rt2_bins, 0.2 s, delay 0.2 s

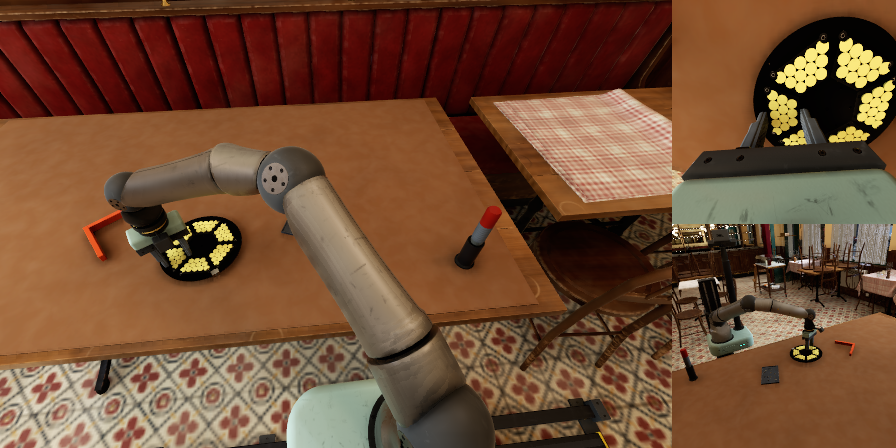R 471 489 22, 0 0 -100, 49 -87 0, 46. Base. Camera 9 141 651, 63 -7 -77, -12 -99 0

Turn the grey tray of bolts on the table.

0 127 128 140 128 128 128 147 128 128 128
